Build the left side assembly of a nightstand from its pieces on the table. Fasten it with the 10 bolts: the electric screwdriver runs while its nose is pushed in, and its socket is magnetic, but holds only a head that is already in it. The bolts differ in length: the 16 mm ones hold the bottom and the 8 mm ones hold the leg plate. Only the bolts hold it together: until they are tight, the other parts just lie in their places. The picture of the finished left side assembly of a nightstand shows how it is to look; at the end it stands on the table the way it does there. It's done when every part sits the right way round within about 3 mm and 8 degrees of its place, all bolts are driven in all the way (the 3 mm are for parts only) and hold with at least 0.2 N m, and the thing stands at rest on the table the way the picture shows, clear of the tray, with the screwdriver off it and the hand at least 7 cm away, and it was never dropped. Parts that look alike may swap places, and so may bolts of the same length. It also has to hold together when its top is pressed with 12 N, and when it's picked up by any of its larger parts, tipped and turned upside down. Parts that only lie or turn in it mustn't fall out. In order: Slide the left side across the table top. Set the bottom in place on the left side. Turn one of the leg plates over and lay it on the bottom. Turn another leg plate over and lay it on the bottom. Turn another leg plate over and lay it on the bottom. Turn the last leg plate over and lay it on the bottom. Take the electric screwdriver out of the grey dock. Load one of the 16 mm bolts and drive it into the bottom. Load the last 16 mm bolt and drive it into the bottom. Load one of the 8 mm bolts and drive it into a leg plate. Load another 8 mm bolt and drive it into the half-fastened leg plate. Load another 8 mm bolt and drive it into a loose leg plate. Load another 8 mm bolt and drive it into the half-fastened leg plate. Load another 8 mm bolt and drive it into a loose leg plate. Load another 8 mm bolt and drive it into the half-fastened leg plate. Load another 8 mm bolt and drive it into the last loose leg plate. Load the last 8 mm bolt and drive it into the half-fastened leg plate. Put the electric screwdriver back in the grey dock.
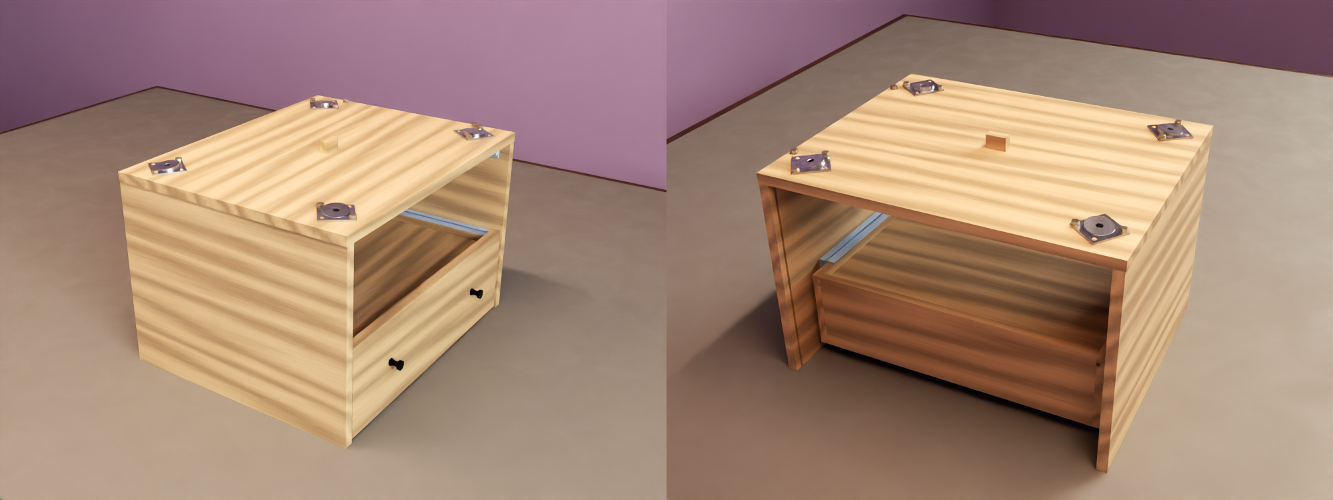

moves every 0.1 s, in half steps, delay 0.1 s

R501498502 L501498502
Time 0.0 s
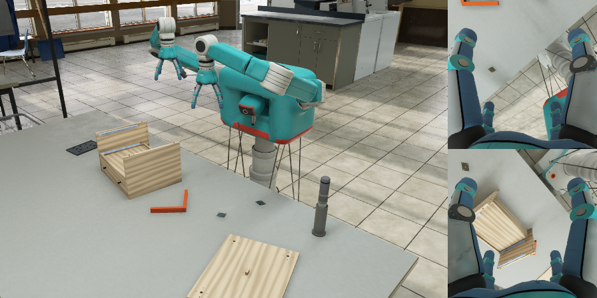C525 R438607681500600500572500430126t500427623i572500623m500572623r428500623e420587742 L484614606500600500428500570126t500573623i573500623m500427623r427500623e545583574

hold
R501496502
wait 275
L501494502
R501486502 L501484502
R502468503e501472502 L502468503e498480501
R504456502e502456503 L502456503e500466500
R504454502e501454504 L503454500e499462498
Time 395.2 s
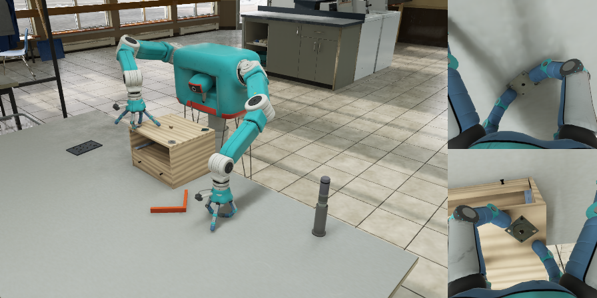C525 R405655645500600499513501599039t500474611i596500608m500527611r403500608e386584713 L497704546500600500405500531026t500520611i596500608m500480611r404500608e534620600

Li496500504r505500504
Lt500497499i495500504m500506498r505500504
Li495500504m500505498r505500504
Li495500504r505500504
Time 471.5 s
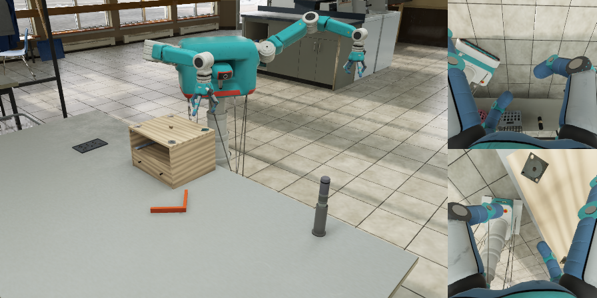C525 R479638651500600499409500542062t500462618i595500610m500538618r404500608e420583692 L683634791499600499600501504040t500527611i596500609m500473611r404500608e624569828

R451500497502508501500 L494498437503508499500 B513504530
R462500496502506501500 L494498449500506500500 B527504531
R484500497 L500500473 B540503531
R492500494 L495500488 B550503536
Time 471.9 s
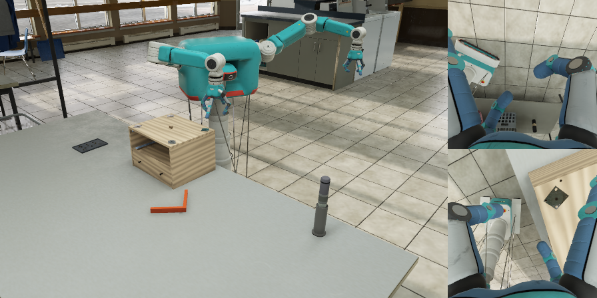C525 R491638644500600500407500536062t500462618i595500610m500538618r404500608e428582679 L684633798500600500599500511040t500527611i596500609m500473611r404500608e624572837

R507500495500498500500 L493496512500498500500 B556503546
R522498499500496500500 L495498530500496500500 B557504549
R521496505 L498498528500496500500 B555506545
R504494505500500500500 L502496504500500500500 B549507534
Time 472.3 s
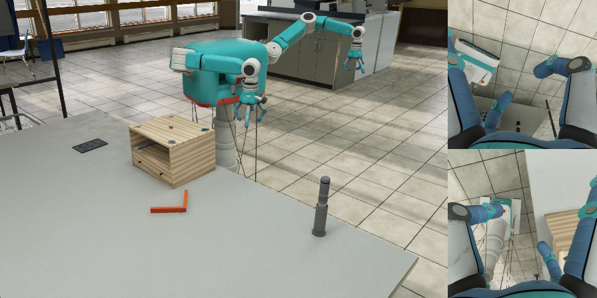C525 R531639621500600500401500515062t500462618i595500610m500538618r404500608e458583648 L688634813500600500595500532040t500527611i596500609m500473611r404500608e621570838

R479496500500506500500 L515496471500506500500 B539508520
R459496497500510500500 L524496448500510500500 B525509506
R443494495499512499500 L528496435500512500500 B510510490
R439492495499512499500 L525496431500512500500
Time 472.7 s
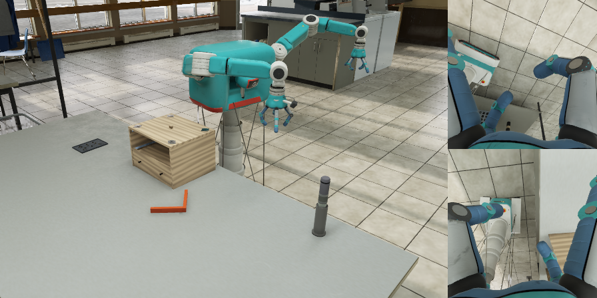C525 R550639611499600500400499508062t500462618i595500610m500538618r404500608e479582627 L693634813500600500592500538040t500527611i596500609m500473611r404500608e624573835

R456494496501508499500 L512496450500508500500
R494498500500500500500 L503498494500500500500
R516498504 L495500520
R513496504500498500500 L493498521499498499500
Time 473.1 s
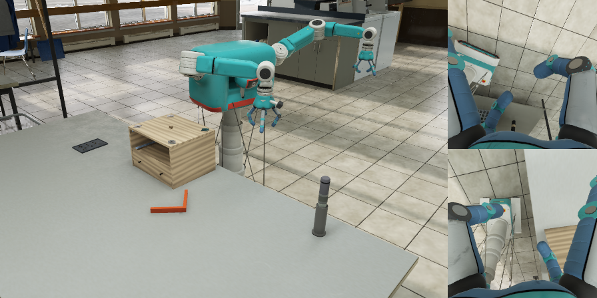C525 R539639609500600500401500517062t500462618i595500610m500538618r404500608e468581627 L699634798499600500595501531040t500527611i596500609m500473611r404500608e633579827

R504496501 L495496511
R501498501 L497498506
hold
R500496503
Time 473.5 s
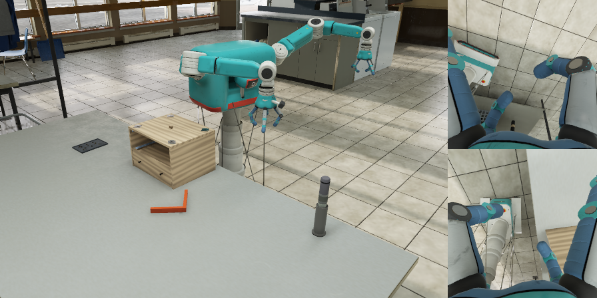C525 R540639609500600500401500516062t500462618i595500610m500538618r404500608e470582627 L698634800500600500595500531040t500527611i596500609m500473611r404500608e631577828

R499496501 B500500500
L499498501
R500498500 L500498500
hold
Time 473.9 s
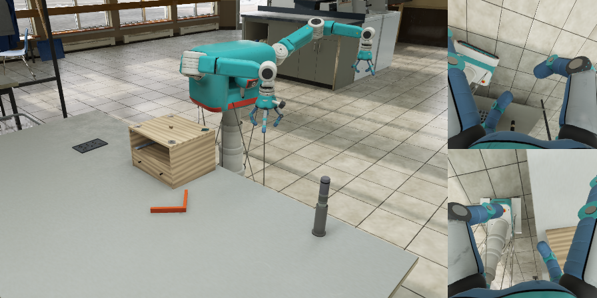C525 R541639609500600500401500516062t500462618i595500610m500538618r404500608e470582627 L698634800500600500595500531040t500527611i596500609m500473611r404500608e631577828

hold
hold
hold
hold
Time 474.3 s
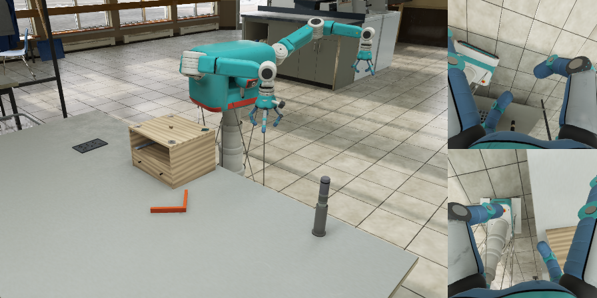C525 R540639609500600500401500516062t500462618i595500610m500538618r404500608e470582627 L698634800500600500595500531040t500527611i596500609m500473611r404500608e631577828

hold
hold
hold
hold
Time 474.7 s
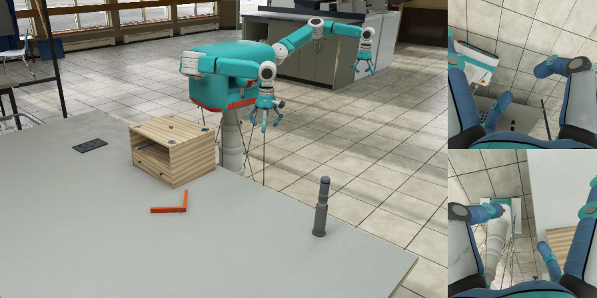C525 R540639609500600500401500516062t500462618i595500610m500538618r404500608e470582627 L698634800500600500595500531040t500527611i596500609m500473611r404500608e631577829

hold
hold
hold
hold
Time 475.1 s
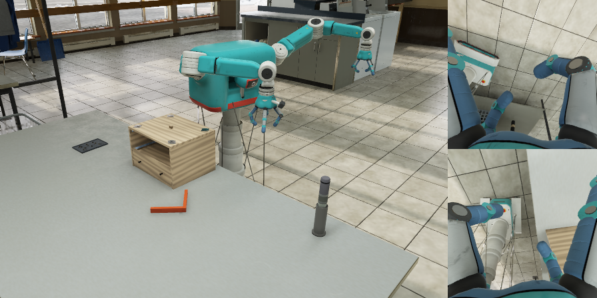C525 R540639609500600500401500516062t500462618i595500610m500538618r404500608e470582627 L698634800500600500595500531040t500527611i596500609m500473611r404500608e631577829

hold
hold
hold
hold
